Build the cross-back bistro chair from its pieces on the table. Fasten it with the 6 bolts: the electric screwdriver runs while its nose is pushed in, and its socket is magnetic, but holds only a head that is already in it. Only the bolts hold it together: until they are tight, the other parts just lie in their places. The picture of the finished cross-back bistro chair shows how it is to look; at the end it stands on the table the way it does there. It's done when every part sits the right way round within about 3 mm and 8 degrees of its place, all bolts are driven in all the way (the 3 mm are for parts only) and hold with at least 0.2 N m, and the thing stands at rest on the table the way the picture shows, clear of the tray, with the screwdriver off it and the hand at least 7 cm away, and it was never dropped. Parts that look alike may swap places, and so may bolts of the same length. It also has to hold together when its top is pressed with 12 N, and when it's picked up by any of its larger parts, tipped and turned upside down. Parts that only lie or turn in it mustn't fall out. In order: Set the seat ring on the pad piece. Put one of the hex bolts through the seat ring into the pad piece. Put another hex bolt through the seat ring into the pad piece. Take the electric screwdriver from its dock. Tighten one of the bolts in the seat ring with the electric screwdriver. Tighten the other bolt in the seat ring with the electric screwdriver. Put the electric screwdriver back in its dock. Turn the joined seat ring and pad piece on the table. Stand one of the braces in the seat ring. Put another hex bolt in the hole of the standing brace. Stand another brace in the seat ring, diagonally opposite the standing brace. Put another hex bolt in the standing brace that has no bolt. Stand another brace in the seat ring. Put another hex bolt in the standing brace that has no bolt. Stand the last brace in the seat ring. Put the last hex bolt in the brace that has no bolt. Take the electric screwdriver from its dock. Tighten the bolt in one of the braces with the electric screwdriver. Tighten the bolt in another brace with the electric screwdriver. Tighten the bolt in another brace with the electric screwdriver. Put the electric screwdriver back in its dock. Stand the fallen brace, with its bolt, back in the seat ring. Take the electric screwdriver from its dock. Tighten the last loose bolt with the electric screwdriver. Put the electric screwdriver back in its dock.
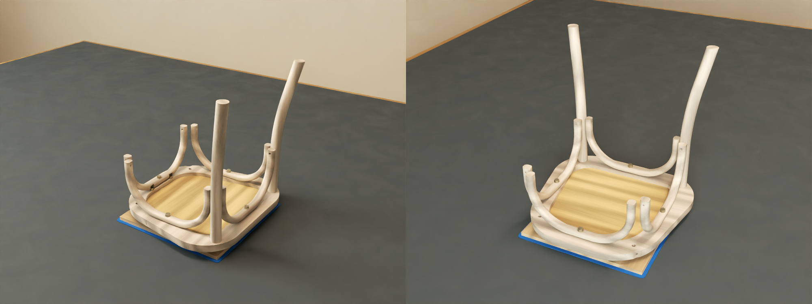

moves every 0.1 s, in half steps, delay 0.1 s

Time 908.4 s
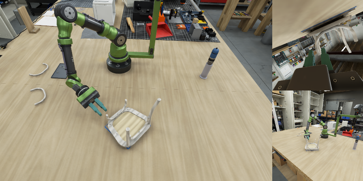C547 R462643345572523435569477569020e422562416

R446502557530512514500
R446508557532514513500
R448510553532514513500
R452508551532514513500
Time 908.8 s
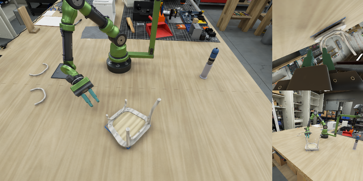C547 R450644357562545436578471555026e432549423

R453506550533514512500
R452506548534514509500
R452508548533514508500
R453506550533514508500
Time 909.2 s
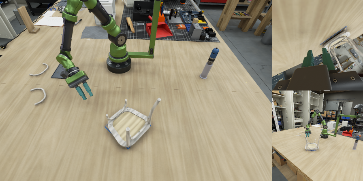C547 R440646368551565444586466539026e440542428

R452504551533516508500
R450504552533516508500
R450504552535516507500
R450504552534516505500
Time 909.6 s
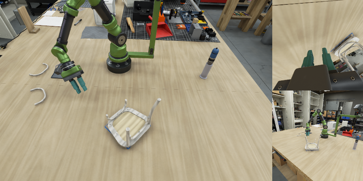C547 R429647380541580457591464519026e445539431

R450506552533516503500
R450504552534516502500
R451502554534518502500
R451500554534518502500
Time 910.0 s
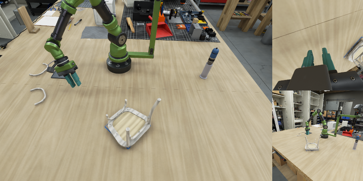C547 R418647391534590474593464498026e446539431

R451502554533516501500
R453502553533516501500
R455502553533516501500
R458500554534518498500
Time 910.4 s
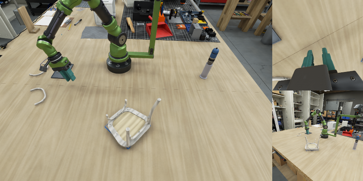C547 R408648403532595493592468477026e444541427

R459500556534518498500
R459500556534516498500
R461498555533516496500
R463498554533516496500
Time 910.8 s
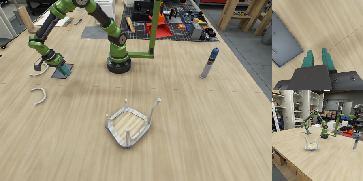C547 R398647415534593513587474458026e440545422

R463498554533518496500
R463498554534518493500
R461498555532516492500
R459498556532516492500
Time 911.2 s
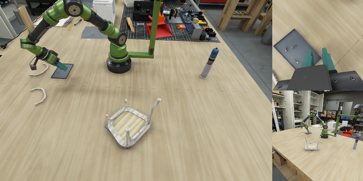C547 R390647427541586531579483441026e432553417

R459496559532516492500
R455494561532514492500
R454496559530514491500
R461514550524512492500
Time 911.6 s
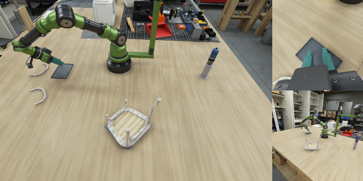C547 R381646440551574545571494430026e422564414

R473532536517508494500
R487536520510504496500
R497530507504502500500e486520504
R500520500
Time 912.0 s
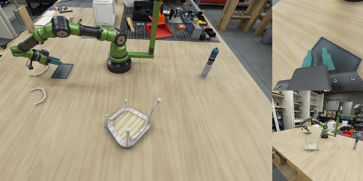C547 R376652446556566549566499425026e413577416

R499512498
hold
hold
hold
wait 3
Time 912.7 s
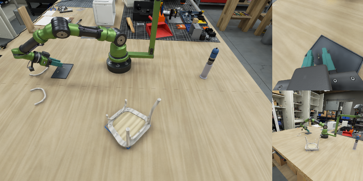C547 R376654446556566550566500425026e412578416

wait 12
R500500500500500500489
hold
hold
hold
R500502500
R500508500500498500500
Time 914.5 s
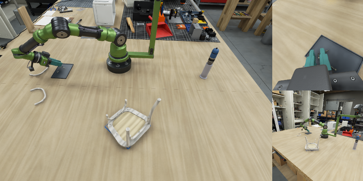C547 R376654446556567550566500425015e412578416

R501516502500496500500
R501518502
R501514502
R500510500
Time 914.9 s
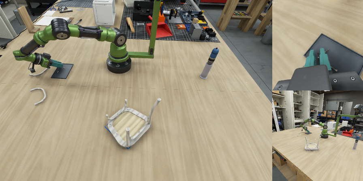C547 R376657446555566551568500426015e412579415

R500508500
hold
hold
R500500500500500500485
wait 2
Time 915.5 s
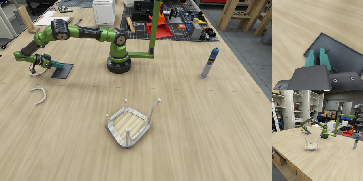C547 R376658447555566551568500426015e411580415

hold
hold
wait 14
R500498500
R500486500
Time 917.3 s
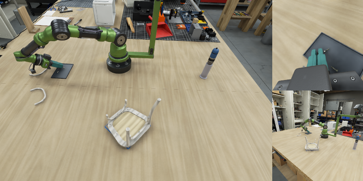C547 R376658447555566551568500426006e411580415

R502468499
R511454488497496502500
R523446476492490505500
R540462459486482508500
